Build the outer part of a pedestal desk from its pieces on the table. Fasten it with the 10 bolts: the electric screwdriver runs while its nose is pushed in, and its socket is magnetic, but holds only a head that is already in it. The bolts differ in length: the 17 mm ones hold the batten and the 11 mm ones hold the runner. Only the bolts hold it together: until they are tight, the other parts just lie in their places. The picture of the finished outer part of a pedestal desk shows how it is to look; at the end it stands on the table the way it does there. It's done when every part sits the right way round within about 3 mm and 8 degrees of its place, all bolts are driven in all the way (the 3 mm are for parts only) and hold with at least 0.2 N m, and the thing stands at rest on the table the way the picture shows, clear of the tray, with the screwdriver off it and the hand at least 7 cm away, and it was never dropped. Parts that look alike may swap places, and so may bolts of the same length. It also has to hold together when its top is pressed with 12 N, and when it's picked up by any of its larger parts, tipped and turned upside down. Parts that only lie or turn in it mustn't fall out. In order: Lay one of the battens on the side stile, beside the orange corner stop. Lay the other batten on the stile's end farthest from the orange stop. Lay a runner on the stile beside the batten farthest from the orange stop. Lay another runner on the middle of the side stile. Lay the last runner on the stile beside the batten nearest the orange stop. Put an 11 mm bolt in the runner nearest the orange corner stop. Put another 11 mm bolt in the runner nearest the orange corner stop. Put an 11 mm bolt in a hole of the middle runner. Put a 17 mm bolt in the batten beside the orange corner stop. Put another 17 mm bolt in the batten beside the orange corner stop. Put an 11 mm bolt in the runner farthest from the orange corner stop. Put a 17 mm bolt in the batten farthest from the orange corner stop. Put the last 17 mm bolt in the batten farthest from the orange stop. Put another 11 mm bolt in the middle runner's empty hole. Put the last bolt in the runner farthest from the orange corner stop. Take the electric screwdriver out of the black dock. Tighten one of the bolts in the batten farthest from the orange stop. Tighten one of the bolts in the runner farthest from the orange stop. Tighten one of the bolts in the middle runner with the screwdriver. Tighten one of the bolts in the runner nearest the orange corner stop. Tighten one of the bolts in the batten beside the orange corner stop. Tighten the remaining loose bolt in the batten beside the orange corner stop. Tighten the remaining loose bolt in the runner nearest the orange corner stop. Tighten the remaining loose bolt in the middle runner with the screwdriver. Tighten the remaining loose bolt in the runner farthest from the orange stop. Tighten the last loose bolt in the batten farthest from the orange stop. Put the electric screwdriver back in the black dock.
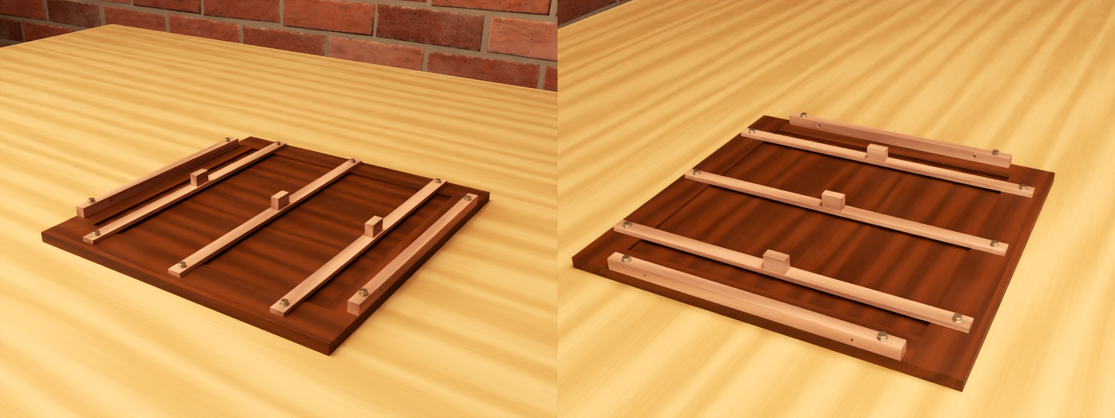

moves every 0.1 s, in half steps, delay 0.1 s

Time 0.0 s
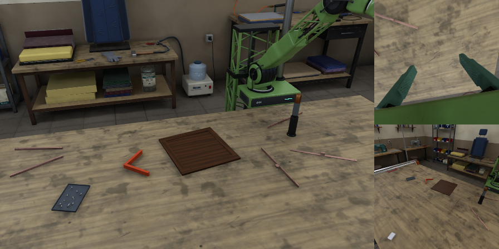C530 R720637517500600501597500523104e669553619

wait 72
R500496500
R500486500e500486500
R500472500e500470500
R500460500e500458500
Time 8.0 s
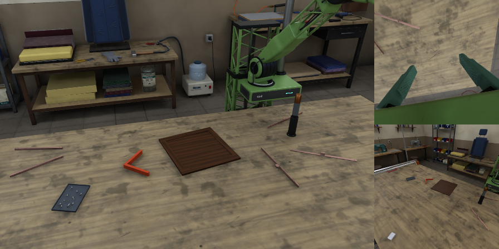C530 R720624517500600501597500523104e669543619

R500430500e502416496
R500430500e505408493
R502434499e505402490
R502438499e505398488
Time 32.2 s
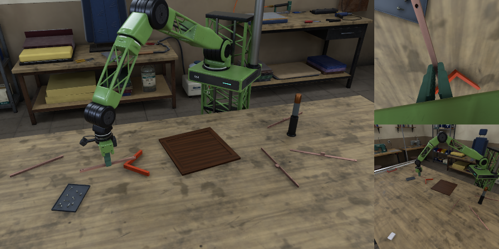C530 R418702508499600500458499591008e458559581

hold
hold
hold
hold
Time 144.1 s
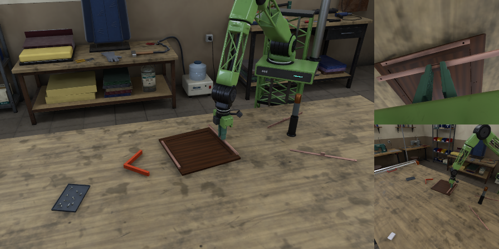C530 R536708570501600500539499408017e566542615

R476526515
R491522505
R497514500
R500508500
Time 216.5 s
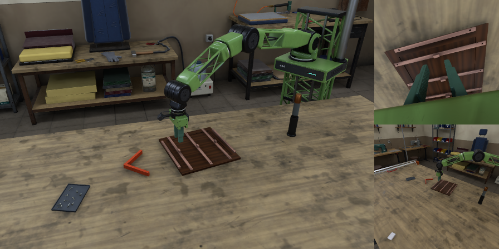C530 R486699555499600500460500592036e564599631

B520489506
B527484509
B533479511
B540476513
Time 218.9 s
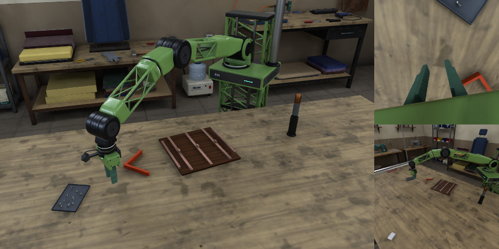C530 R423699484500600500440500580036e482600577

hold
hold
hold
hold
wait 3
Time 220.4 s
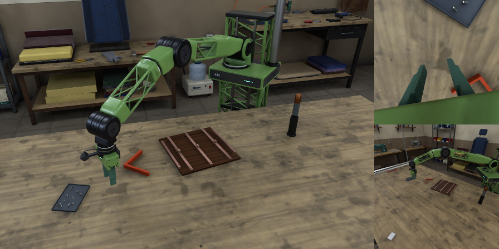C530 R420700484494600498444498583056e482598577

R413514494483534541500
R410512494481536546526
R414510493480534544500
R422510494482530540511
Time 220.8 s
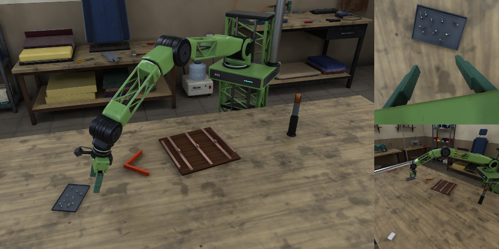C530 R402702483465594493467495594093e481598577

R439506497487522530500
R460504497490514519500
R480502499494508511500
hold
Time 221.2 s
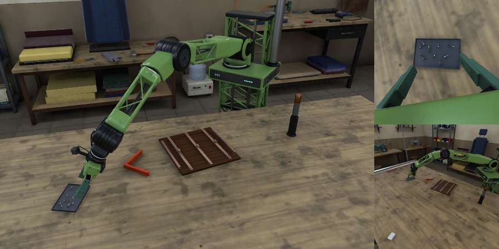C530 R389704482445583491484500599104e481603576

hold
hold
hold
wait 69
R498500501500500503493
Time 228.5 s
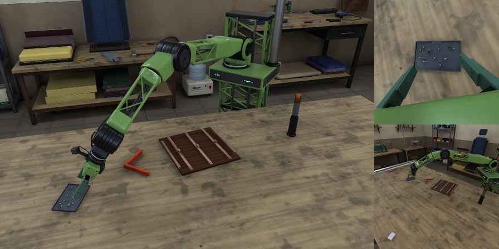C530 R389704482443582491485500599104e481603576

R493502501501500507500
R486502502499502514475
R474504501497502524500
R469502501495500534470
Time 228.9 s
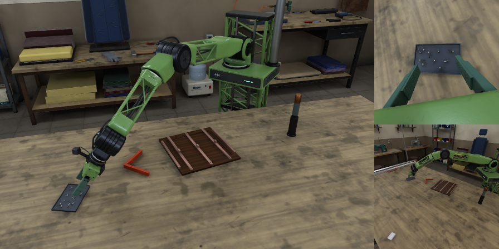C530 R386704482437577491486500599078e481604576

R465502499495498537500
R463500500493498538469
R462502502493498538500
R465508499493498538485
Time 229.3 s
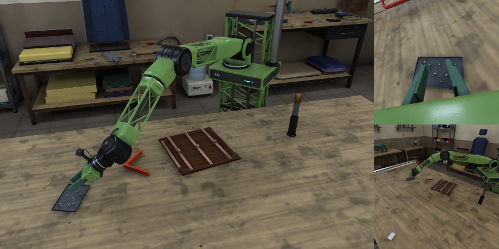C530 R379704482419558488485500599034e482607575

R470516499494498532500
R479518500494498527500
R487518501496498517500
R496516498
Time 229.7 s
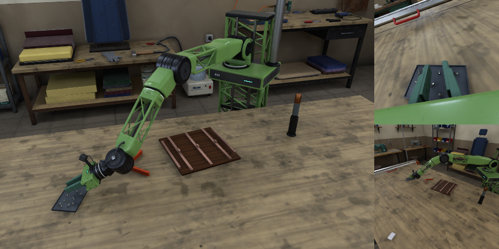C530 R373708482409539485483501599026e481616574

R500508500
hold
R500502500
hold
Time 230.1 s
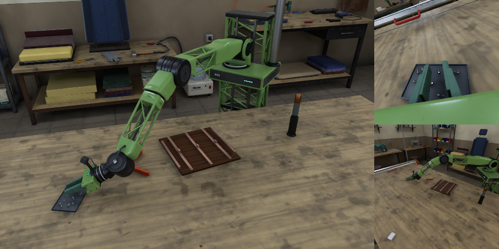C530 R373709482409538484483501599026e481619573

hold
hold
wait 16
R500500500500500500495
R497504500
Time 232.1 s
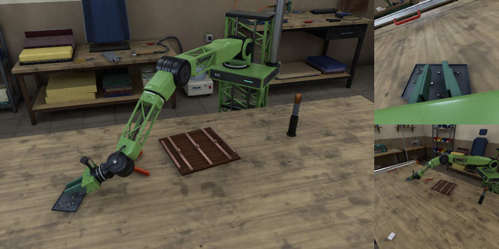C530 R373710482409538484483501599026e481619573

R494510500500498500492
R492518499
R490520498
R492522497
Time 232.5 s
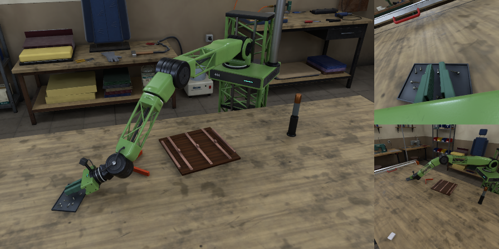C530 R372712482409538483482501598014e480621574

R496518498
R497512500
R500506500500498500503
hold
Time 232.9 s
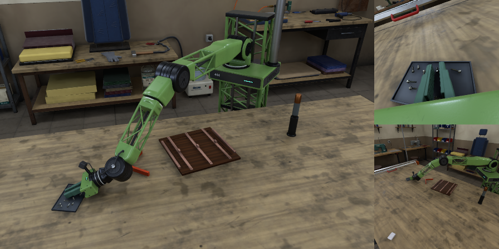C530 R371715482409538483482501598014e480626573

R498504501500500500495
hold
R500504500500500500486
hold
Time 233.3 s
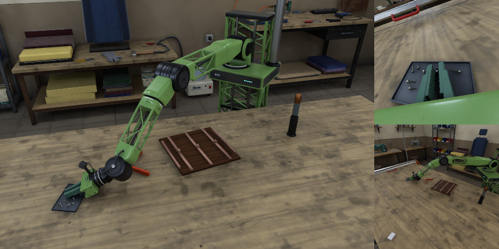C530 R371715482409538483482501598009e480626574

hold
hold
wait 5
R502502499502500499514
R502502499502500499505
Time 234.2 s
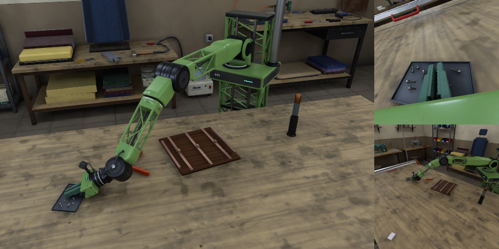C530 R371715482409538483482501598006e480626574

hold
hold
hold
hold
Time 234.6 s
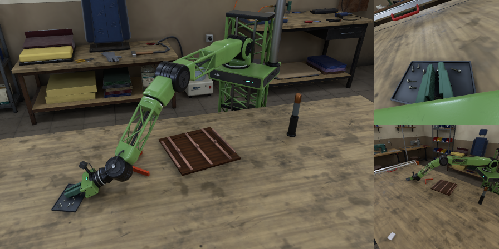C530 R371715482409538483482500598011e480626573

R500500500
hold
hold
R500502500
hold
hold
R502504499500500500489
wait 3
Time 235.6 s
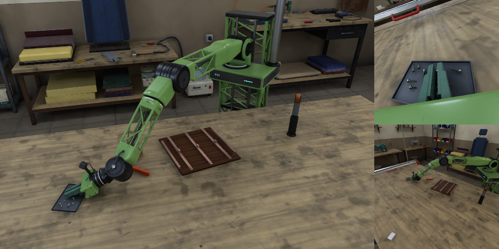C530 R371715482409538483482500598007e480626573

hold
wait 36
R501498502
R500492500
R500476500
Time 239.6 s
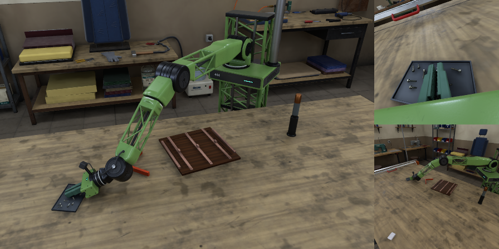C530 R371715482409538483482500598006e480626573

R498458501
R498444501
R500440500
R502448499
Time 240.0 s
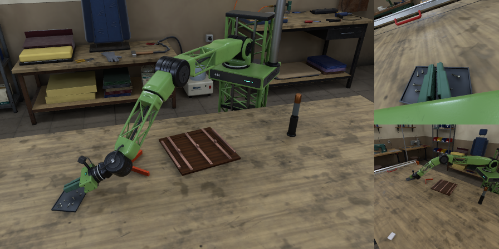C530 R371707482409538483482500598006e480619574

R500462500
R499478498
hold
R500498500
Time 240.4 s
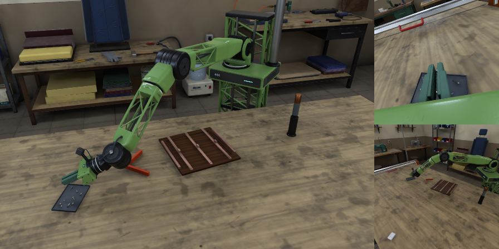C530 R371699482409538483482500598006e481612575

hold
hold
hold
B497503498
B491509494
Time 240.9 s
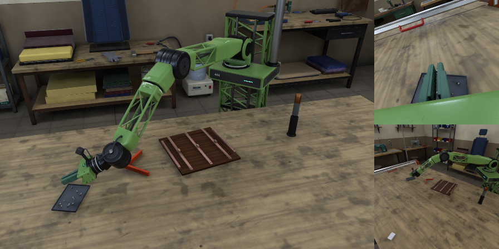C530 R371699482409538483482500598006e481611575

B483516489
B475523483
B468530479
B462535475
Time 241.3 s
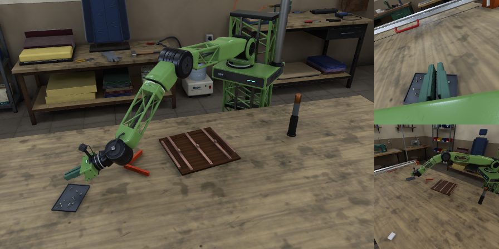C530 R372699490409538486485500599006e485611580

B456538472
B452540469
B448542467
B446542467
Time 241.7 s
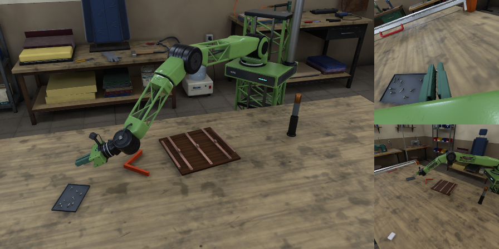C530 R376699515408538493493500600006e496611595

B445540467
B446537468
B448534470
B452530472
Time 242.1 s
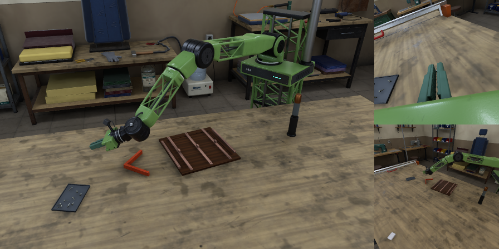C530 R383699546408538502503500600006e510611614

B457525476
B464520480
B472515484
B481510489
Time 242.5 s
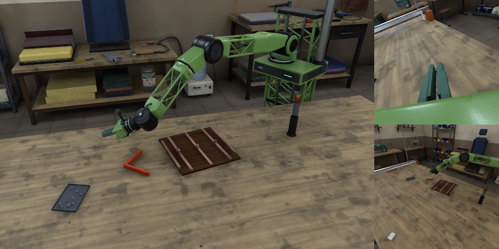C530 R391698570408538509510500600006e522611629

B490505494
hold
hold
hold
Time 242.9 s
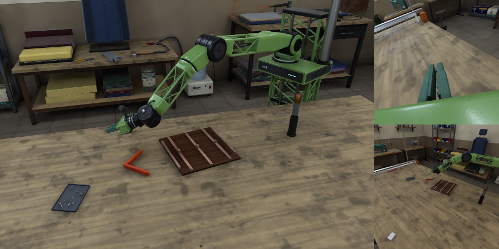C530 R393699578408538511512500599006e525611633

hold
hold
hold
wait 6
R513502502500498494500
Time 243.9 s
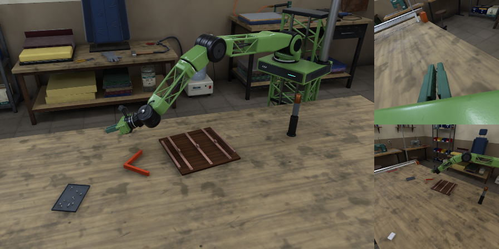C530 R392699578408538511512500599006e525611633

R530506503501498483500
R558508505502496469500
R582514508504492456500
R590512511503490452500
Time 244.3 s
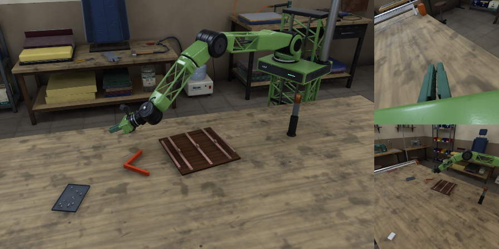C530 R399700578413548510510498599006e527603634

R586512513502492453500
R583514510503492455500
R582512508501492456500
R583508510501492456500
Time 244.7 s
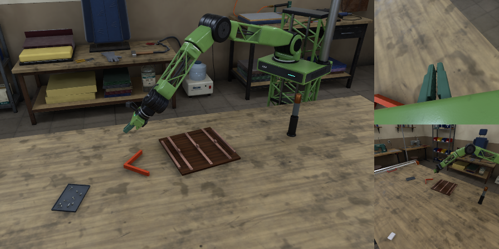C530 R417703580432573506502494600006e530586636

R581508511503492458500
R584508511503492458500
R587510511501494456500
R593508512503492452500
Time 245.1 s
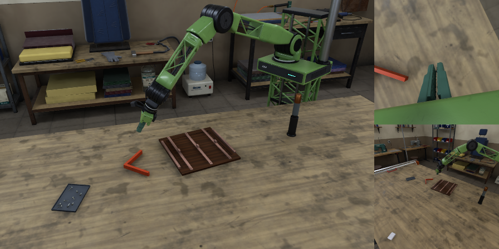C530 R435704582456590504494493600006e533576639

R600506511503490449500
R607504510501488446500
R613506513501488443500
R600512511500490449500
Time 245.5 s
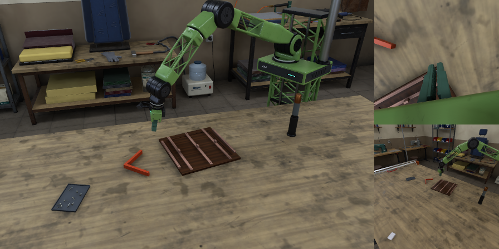C530 R456705584489599503486495599006e533571641

R575518506501492462500
R545520506502496475500
R520520504
R504514502499500496500
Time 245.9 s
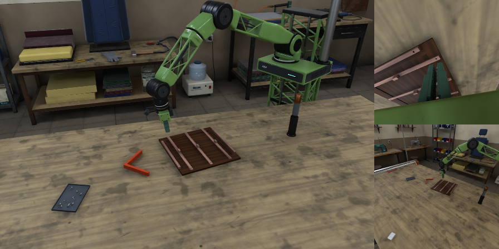C530 R473708586516599504479499598006e532574641

hold
R500502500
hold
hold
hold
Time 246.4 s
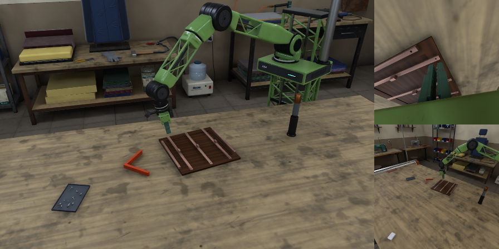C530 R473710586518598504479500598006e531575641

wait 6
R500502500
R499502498500498500500
R499504498500496500500
R499506498500494500500
R496510498500492500500
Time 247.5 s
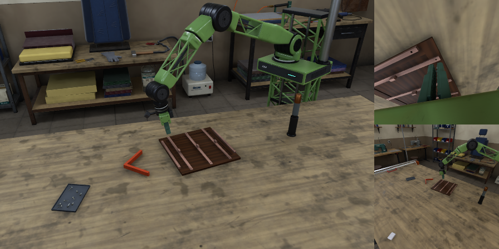C530 R473711586518598504477500597006e531576641

R496512498500490500500
R496512498500490500500
R496510498500492500500
R496508498500492500500
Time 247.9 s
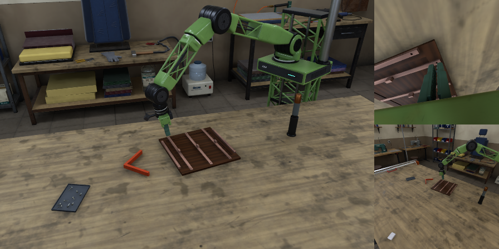C530 R472713586518598505471500596006e530578640

R496510498500492500500
R497510500500494500500
R499510498
R500506500500498500500
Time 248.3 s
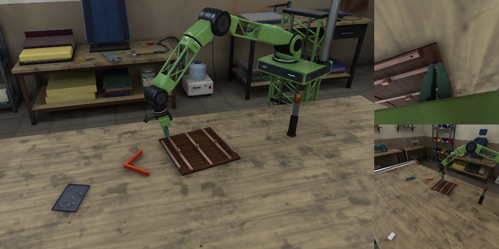C530 R471715586518598506466500594006e530581640

R500506500
R500506500
R500506500
R500506500
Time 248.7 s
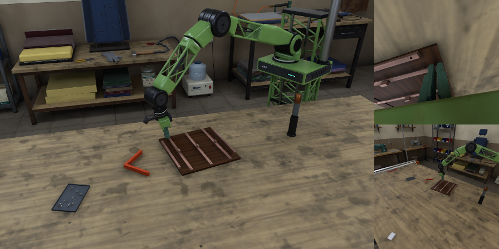C530 R471716586518598506466500594006e530582639

R498506501
R498506501
R500504500
R500504500
hold
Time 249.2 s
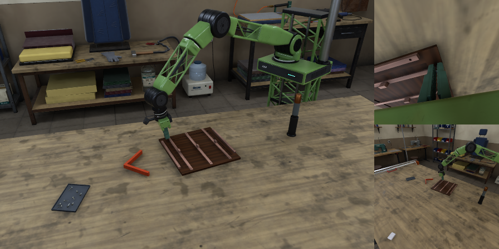C530 R471717586517598506466500594006e529583639

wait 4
R502504499
hold
R503504500
hold
R503504503
R501504504
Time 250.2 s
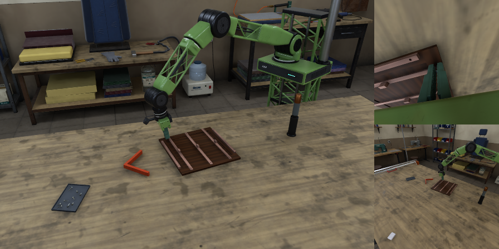C530 R471717586517598506466500594006e529583639

R500504503
R497504503
R497504500
R499504498
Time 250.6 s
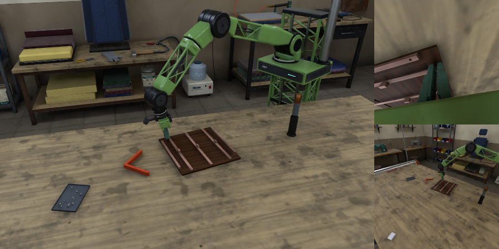C530 R471717586518598506466500594006e529583639

R500504497
R500504497
R502504499
R503504500
R501504502
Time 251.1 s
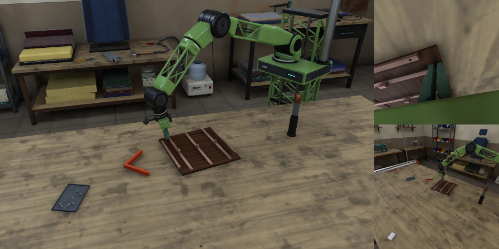C530 R471717586518598506466500594006e529583639

hold
hold
R500506500
hold
hold
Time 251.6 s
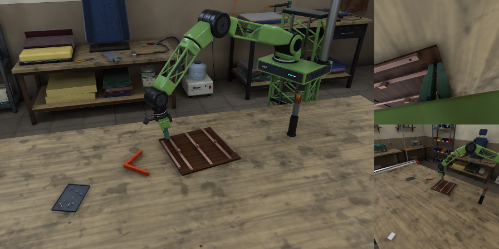C530 R471717586518598506466500594006e529583639

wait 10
R500506500500506500500
R500506500500516500500
R500504503500532500500
R500504503500550503500
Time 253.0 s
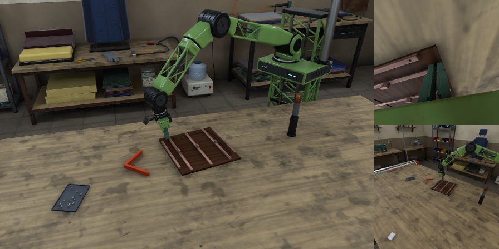C530 R471717586518598505471500596006e529583640

R500504503501564502500
R501504504502570499500
R501504504502574499500
R501504504500576500500
